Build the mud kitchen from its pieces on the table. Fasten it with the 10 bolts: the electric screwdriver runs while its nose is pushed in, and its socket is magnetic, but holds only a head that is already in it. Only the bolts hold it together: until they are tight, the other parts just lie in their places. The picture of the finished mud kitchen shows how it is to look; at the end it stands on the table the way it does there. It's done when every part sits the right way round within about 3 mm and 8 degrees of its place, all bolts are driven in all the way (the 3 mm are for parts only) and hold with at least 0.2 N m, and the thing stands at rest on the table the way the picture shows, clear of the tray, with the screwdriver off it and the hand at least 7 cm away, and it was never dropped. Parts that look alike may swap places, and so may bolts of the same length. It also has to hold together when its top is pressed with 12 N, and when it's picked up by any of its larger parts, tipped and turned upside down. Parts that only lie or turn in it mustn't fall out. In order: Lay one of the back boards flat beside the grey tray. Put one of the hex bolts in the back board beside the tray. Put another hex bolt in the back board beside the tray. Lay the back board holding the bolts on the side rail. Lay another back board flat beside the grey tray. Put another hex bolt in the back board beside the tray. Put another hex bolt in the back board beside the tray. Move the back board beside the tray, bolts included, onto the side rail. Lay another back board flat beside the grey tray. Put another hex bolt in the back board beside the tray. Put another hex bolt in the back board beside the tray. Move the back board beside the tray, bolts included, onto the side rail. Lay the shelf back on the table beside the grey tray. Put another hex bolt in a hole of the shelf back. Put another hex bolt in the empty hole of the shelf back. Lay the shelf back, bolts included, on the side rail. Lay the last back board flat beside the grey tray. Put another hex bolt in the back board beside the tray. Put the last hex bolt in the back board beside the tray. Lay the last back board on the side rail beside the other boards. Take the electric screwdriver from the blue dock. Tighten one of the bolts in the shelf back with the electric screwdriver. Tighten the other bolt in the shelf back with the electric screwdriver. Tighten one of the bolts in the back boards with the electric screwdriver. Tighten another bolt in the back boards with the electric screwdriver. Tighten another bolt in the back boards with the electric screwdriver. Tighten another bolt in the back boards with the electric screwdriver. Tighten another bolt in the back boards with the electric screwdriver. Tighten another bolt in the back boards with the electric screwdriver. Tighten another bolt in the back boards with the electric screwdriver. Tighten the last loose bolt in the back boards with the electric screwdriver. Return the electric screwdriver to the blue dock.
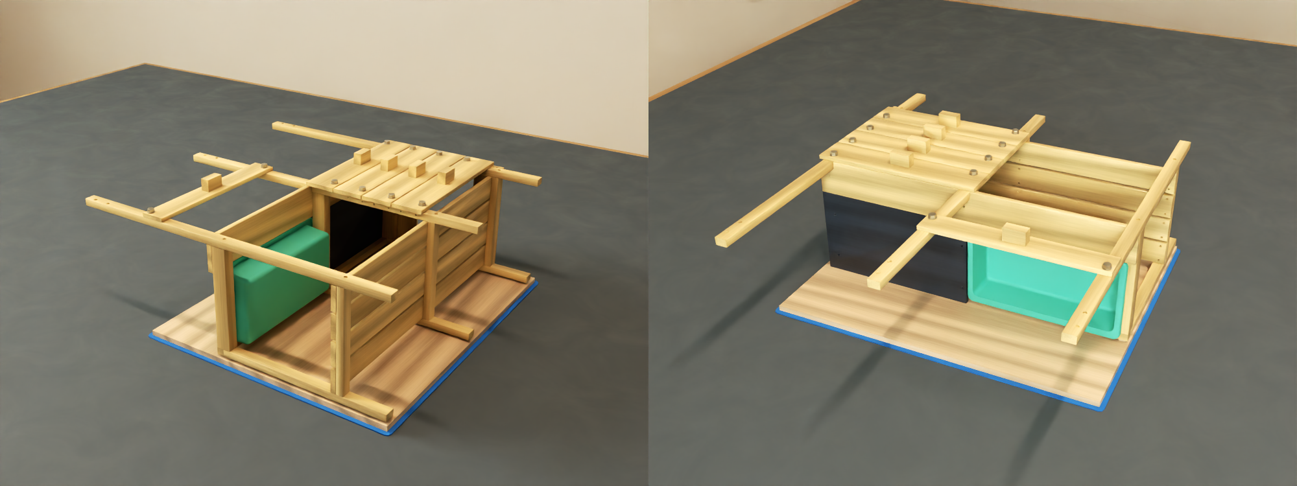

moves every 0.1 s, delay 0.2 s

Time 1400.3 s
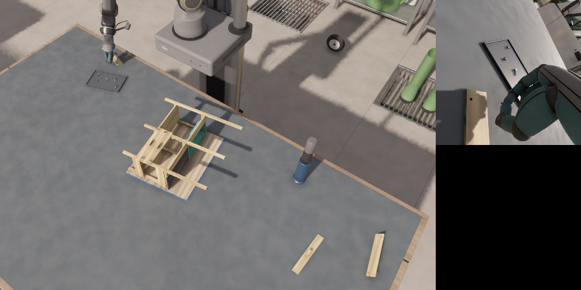C553 R385778569487599492501492400000t515534590i516545591m506537555e416672560

R507493503497485515500
R508493502496486515500
R508493502496486515500
R507493503497486515500
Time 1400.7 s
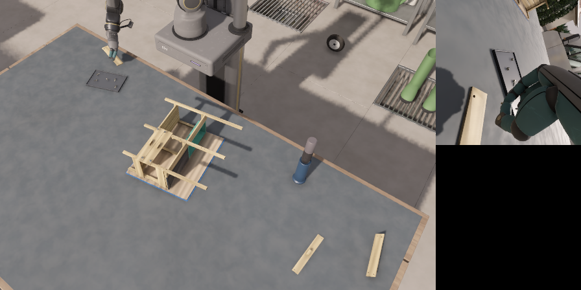C553 R387775570471594484521490403000t515534590i516545591m506537555e417669563

R507493503497485515500
R507494503497485515500
R507494503497486514500
R507494503497486514500
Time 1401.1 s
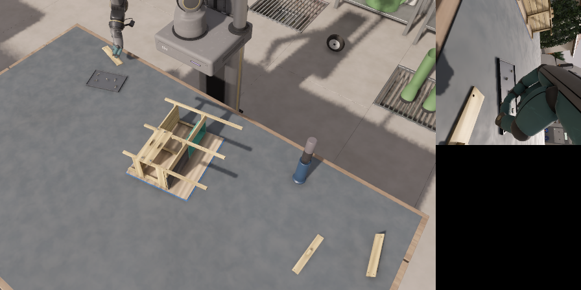C553 R390772570457586473540491409000t515534590i516545591m506537555e417668566

R507494503497486514500
R506494502497487513500
R505496501498490510500t500502500
R503497500499494507500
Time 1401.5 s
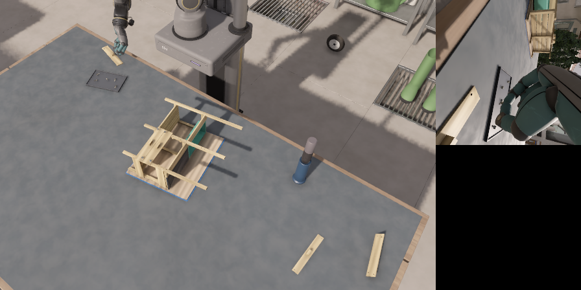C553 R392770571448576461557497418000t515534590i516544591m506537555e416669569

hold
hold
hold
hold
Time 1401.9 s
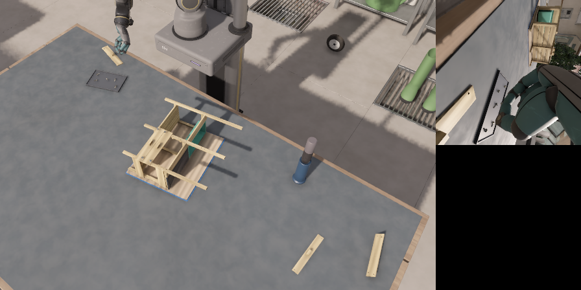C553 R393768571445571456563500422000t515534590i516545591m506537555e416668570

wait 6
R499498499501502498500
R498497499502504496500
R497494497504508493500
R495493496506511491500
R494492495506513490500
R493494496506513489500
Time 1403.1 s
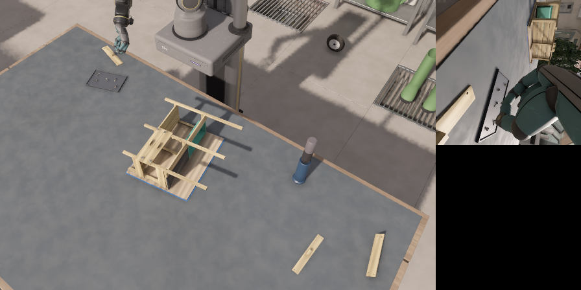C553 R392768571446574460559499419000t515534590i516545591m506537555e417667569

R494495497506514488500
R495497497506514488500
R494498497505514488500
R493499497505513487500
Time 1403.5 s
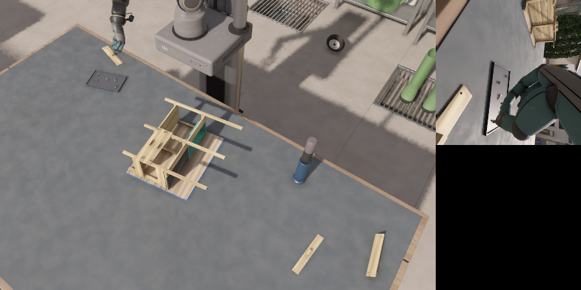C553 R390766570452584475545499411000t515534590i516545591m506537555e421662564

R493499496504513487500
R493499496503514487500e503500488
R494499497503514487500
R493500497502514487500
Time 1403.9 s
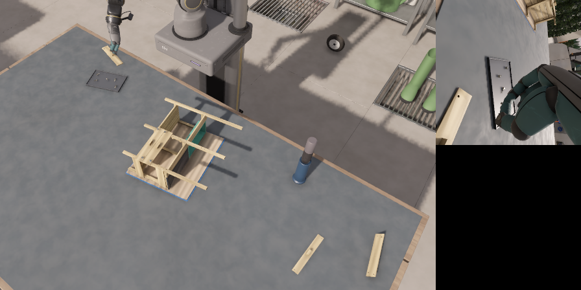C553 R389765569463592488529499404000t515534590i516545591m506537555e424659561

R494504497502513487500
R493508497501514487500
R494514496500514487500
R494518496500514487500
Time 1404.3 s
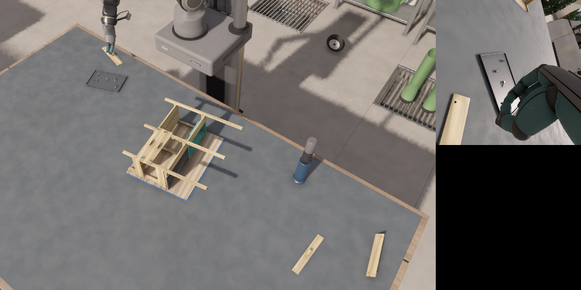C553 R387766569478597497511499401000t515534590i516545591m506537555e424660557

R495520497499513487500
R495520499499513487500
R495520500498512488500
R494518500498510490500
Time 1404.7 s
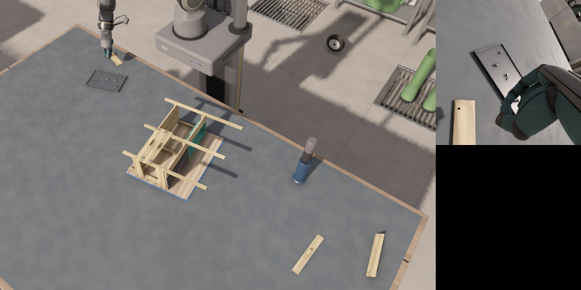C553 R385771568492600500495499400000t515534590i516545591m506537555e421666556

R496514500499507494500
R497510499500504497500
R499507499
R499506500
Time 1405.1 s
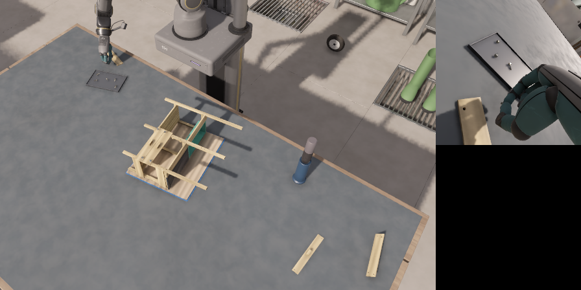C553 R384779568508600498480499402000t515534590i516545591m506537555e416673557

R500505500
R500504500
R500504499
R500503500
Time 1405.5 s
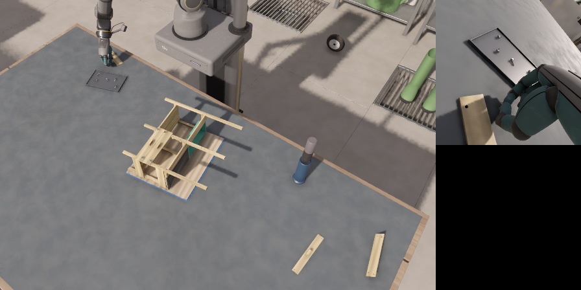C553 R384782568509600498479500402000t515534590i516545591m506537555e416675557

hold
hold
hold
hold
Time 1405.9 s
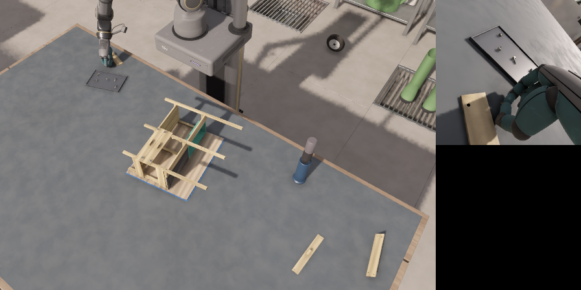C553 R384783568508600498479500402000t515534590i516545591m506537555e415676557

hold
Rt500501499
Rt500501500i500499500
Rt500499500i500501500
hold
Rt500497500i500503500
Ri500503500m500500502
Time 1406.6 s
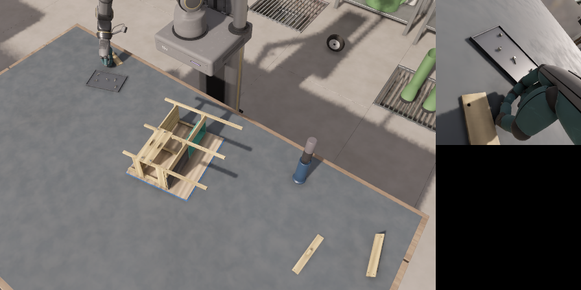C553 R384783568508600498479500402000t515534590i516545592m506537555e415676557

Rt500497500m500500504
Rm499500505
Rt500498500i499502500m499500505
Rt500496500i499504500
